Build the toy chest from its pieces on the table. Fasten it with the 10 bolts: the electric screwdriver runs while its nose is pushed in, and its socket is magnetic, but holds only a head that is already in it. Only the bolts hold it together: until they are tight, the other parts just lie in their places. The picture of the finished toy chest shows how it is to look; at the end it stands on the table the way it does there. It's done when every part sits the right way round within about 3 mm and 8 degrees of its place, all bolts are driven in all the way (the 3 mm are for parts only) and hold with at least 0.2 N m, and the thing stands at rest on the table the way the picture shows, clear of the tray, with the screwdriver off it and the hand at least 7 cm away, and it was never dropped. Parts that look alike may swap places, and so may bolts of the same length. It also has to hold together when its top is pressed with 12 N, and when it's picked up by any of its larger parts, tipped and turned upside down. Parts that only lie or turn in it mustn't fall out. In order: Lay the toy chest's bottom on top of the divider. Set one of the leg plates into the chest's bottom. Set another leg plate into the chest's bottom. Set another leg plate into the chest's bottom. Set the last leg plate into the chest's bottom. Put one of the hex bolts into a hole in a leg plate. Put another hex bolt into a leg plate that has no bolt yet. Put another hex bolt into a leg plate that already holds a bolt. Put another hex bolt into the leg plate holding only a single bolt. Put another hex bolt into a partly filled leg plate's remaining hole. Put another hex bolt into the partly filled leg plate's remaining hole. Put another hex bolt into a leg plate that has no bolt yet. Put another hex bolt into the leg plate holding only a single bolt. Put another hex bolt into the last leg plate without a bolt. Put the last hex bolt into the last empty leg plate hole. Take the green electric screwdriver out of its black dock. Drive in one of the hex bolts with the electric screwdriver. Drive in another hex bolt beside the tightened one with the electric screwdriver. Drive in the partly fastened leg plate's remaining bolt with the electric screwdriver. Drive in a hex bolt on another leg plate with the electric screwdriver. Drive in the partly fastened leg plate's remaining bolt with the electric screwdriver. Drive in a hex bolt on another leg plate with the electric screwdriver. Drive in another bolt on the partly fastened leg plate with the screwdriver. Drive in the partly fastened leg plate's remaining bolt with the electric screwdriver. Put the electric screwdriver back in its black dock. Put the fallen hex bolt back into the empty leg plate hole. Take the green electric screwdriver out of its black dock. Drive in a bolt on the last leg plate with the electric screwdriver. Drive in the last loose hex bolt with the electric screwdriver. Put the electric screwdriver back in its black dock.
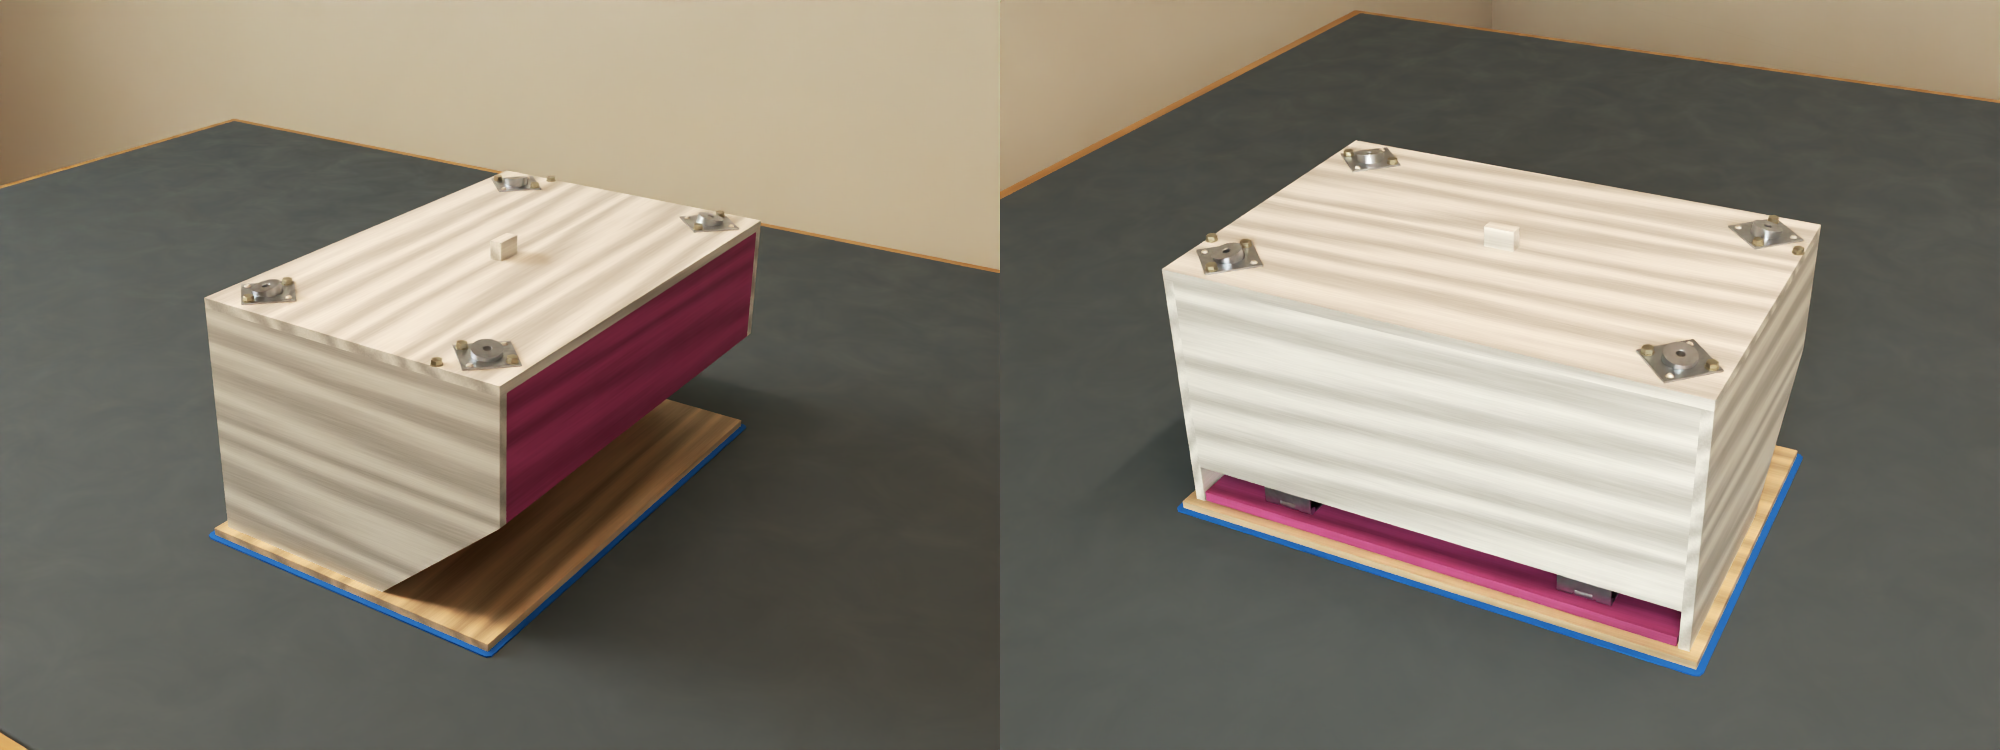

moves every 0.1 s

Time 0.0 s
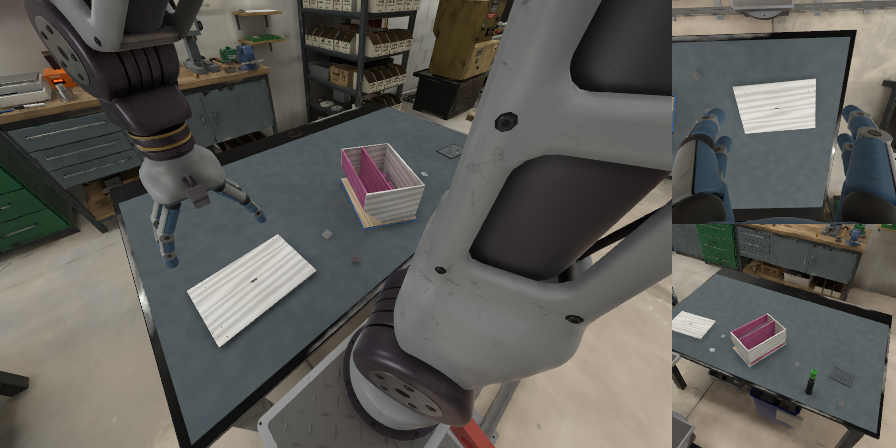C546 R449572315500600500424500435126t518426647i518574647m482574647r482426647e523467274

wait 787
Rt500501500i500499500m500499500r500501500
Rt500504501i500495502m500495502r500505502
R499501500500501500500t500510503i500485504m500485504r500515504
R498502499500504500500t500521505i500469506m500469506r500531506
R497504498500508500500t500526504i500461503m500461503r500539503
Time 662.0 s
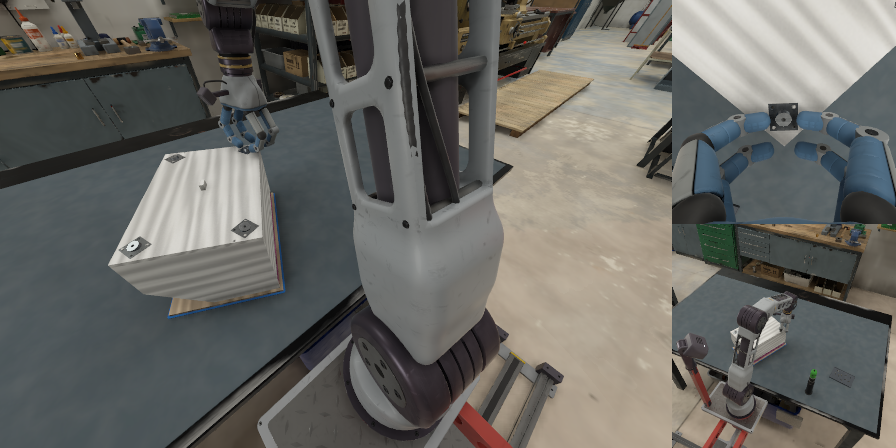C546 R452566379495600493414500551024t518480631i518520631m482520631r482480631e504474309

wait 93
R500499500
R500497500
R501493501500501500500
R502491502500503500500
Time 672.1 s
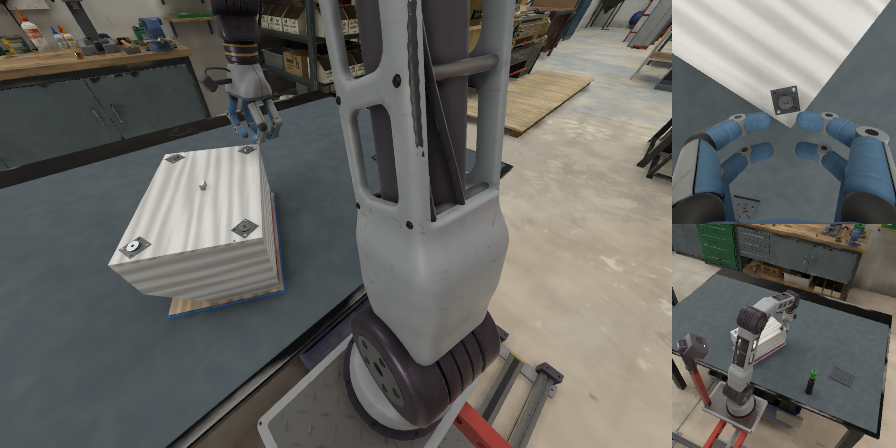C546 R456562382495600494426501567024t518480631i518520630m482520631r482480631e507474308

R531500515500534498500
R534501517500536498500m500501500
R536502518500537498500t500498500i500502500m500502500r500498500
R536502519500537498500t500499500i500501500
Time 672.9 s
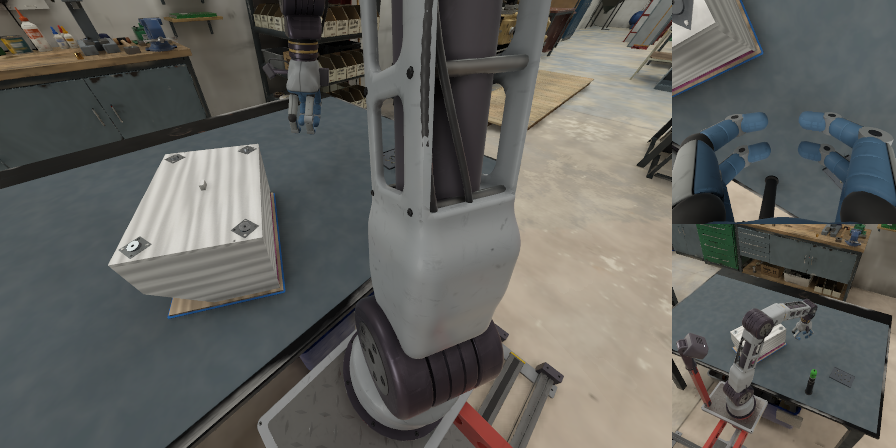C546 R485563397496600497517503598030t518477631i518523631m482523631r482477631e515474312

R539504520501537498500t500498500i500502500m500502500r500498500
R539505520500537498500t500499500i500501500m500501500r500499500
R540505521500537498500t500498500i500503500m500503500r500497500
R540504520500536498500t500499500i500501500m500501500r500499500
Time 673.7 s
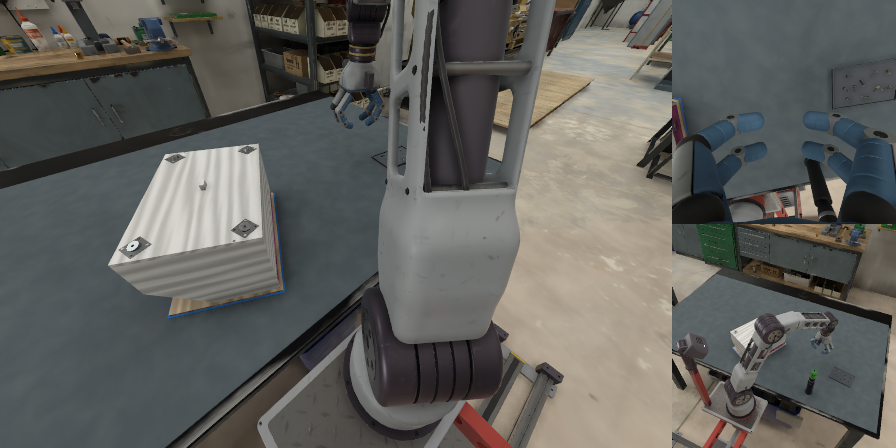C546 R517566414498600501593501535038t518473631i518527631m482527631r482473631e524477323

R539507521501536499500t500498500i500503500m500503500r500498500
R538507520501536498500i500501500m500501500
R537507521501536499500t500498500i500502500m500502500r500497500
R536507520501536499500t500498500i500502500
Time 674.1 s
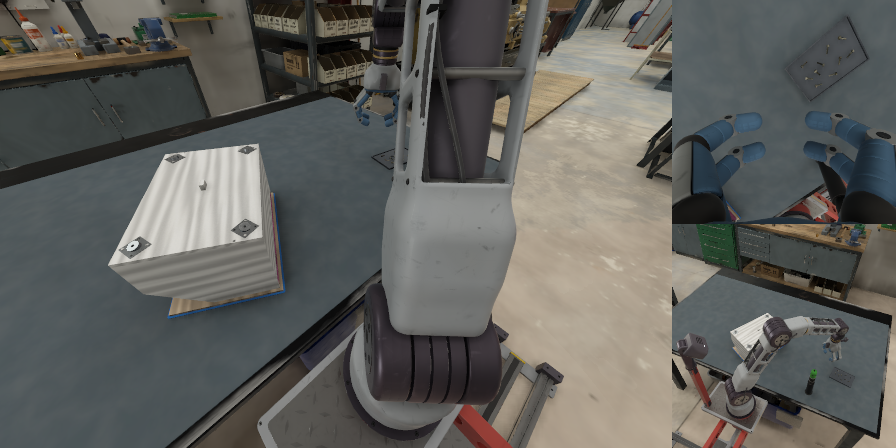C546 R533569422500600502599500485042t518471631i518529631m482529631r482471631e529481330

R535508518501535499500
R530509515501532499500
R523508511501525499500
R516506507501518499500
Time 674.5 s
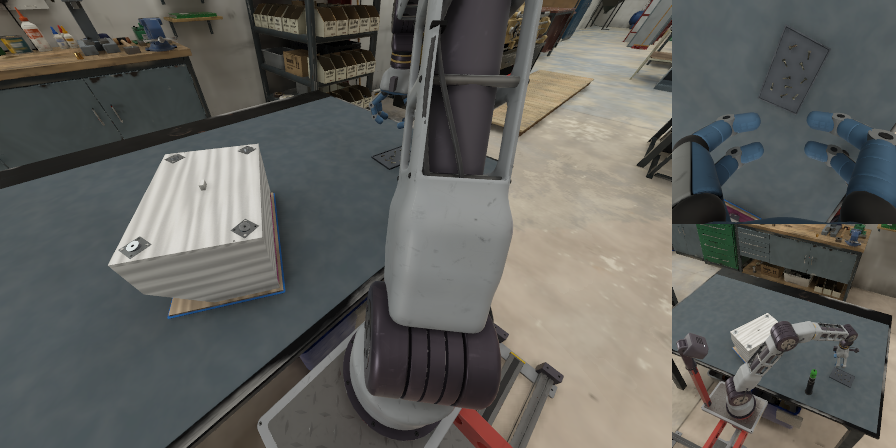C546 R545572428502600503583500445045t518469631i518531631m482530631r482469631e534486336

R510505504501510500500
R505503503501504500500
hold
R500500500
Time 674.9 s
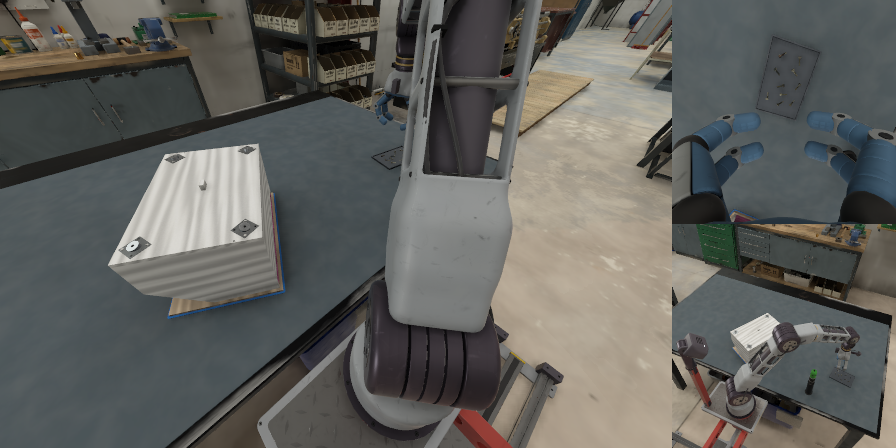C546 R548574430502600503578500437045t518469631i518531631m482530631r482469631e535487337

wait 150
Rt500501500i500499500r500501500
R501500501
Rt500502500m500499500
R503501503t500504500i500496500m500495500r500504500
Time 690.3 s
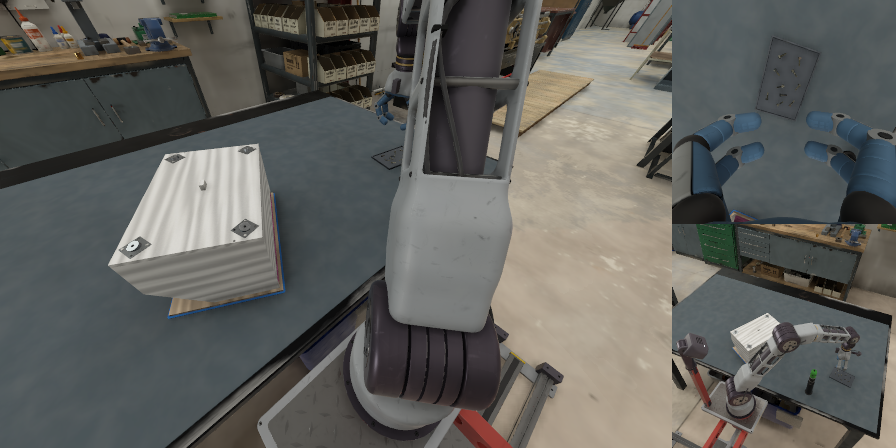C546 R548574430502600504578500437043t518471631i518530631m482530631r482470631e535487337

R506503505t500503499i500495498m500495498r500505498
R512509508t500508497i500487495m500487495r500513495
R517515511t500513494i500480490m500480490r500521490
R521521514500499500500t500514494i500481491m500481490r500520490
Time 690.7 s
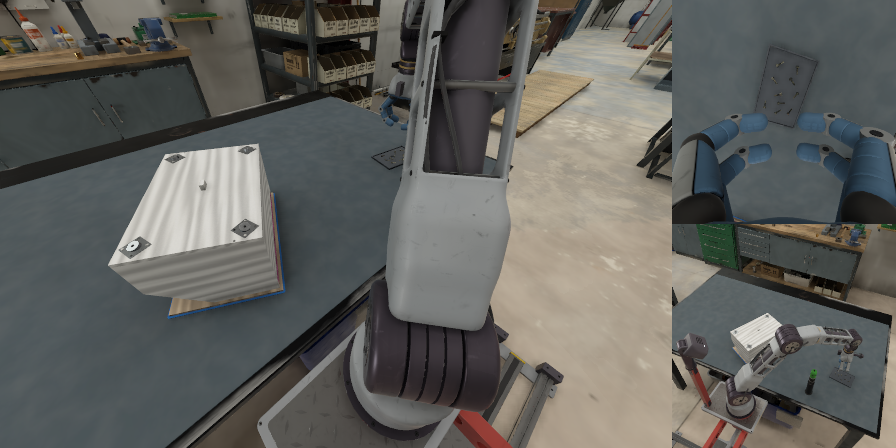C546 R552577433502600503578500437022t518480628i518518626m482517626r482482626e537490341

R524526516t500514494i500482491m500482490r500519490
R526531518t500509498i500490498m500490498r500510498
R527535519500499500500t500509499i500490499m500489499r500511498
R526535519t500508499i500492500r500510498
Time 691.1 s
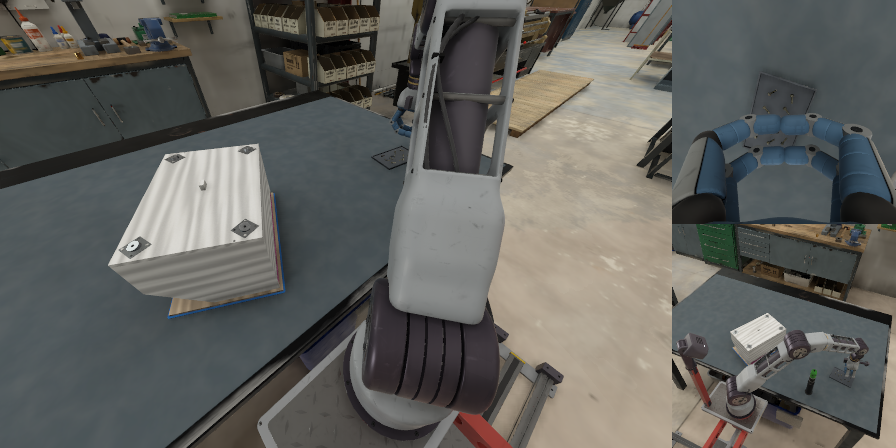C546 R562589440502600503579500438000t518491625i518504622m482506623r482494624e542498350

R522534516t500512496i500487495m500484493r500516493
R516528512t500496505i500507507m500506506r500495506
R511521509t500496504i500506505m500506505r500495505
R506513506
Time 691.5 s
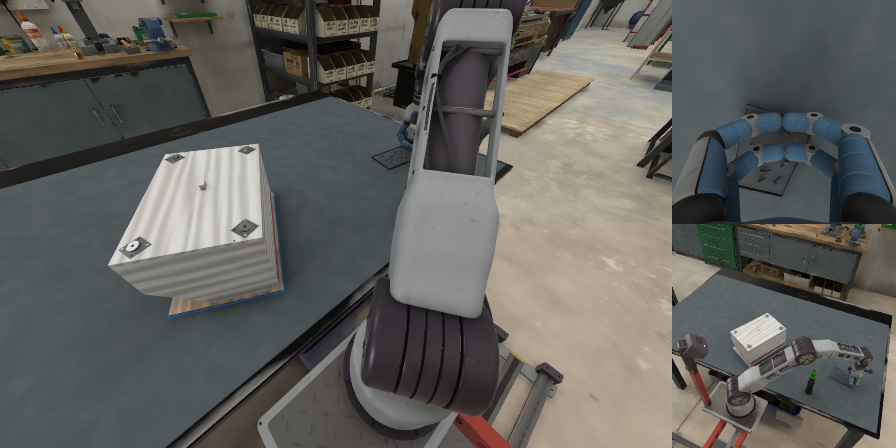C546 R569600445502600503579500439001t518491630i518508629m482508629r482492629e547507357

R502508503
hold
R500501500
hold
hold
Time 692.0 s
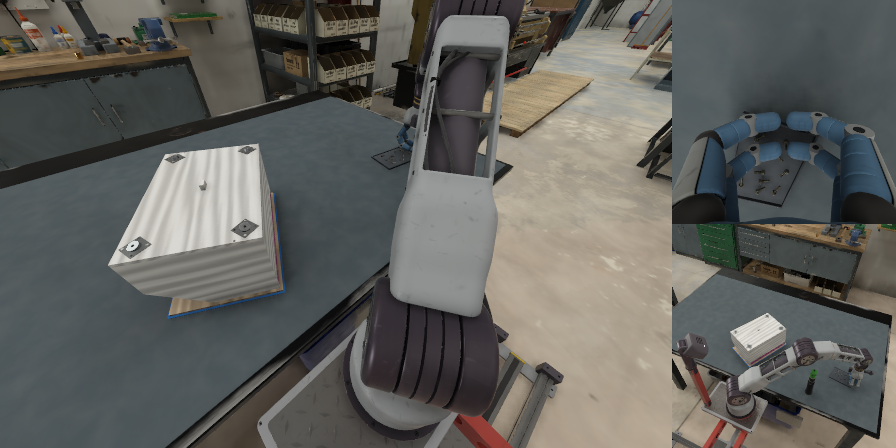C546 R570602446502600503579500439005t518490630i518510630m482511630r482489631e547509358

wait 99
R500501500
R500503499
R500505499500501500500
R500506499
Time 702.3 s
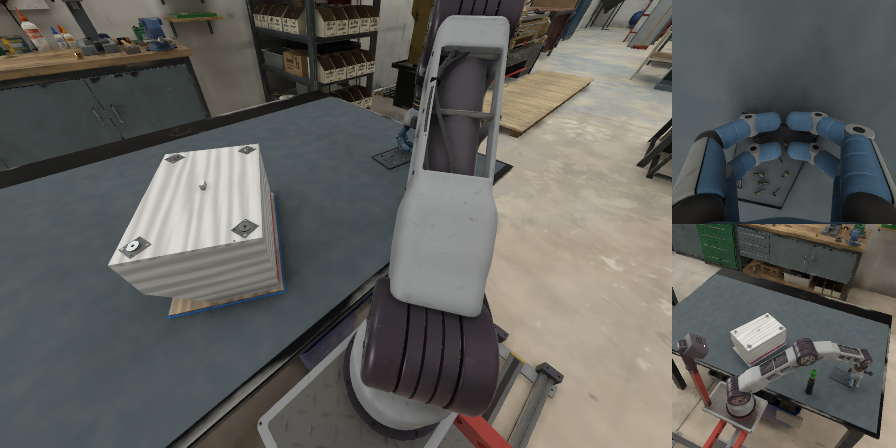C546 R570604446502600503579500438005t518490630i518510630m482511630r482489631e547509358

R500506500500501500500
R500505500500501500500
R500503500
hold
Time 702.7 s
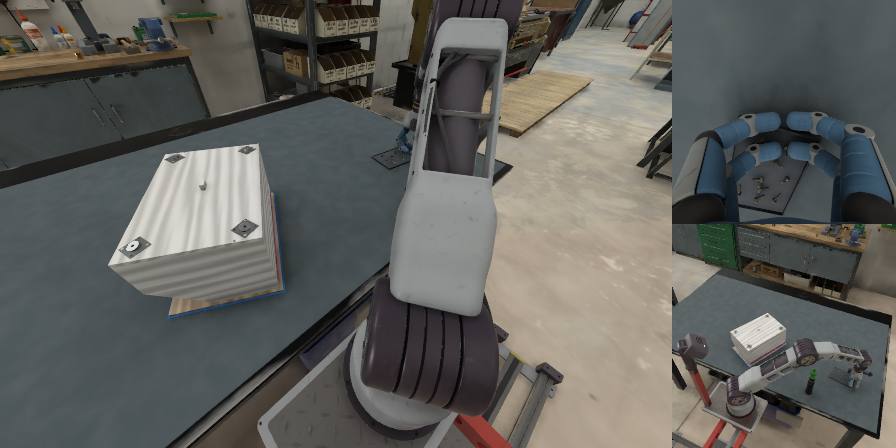C546 R570605446502600503578500437005t518490630i518510630m482511630r482489631e547509358

R500501500
hold
hold
hold
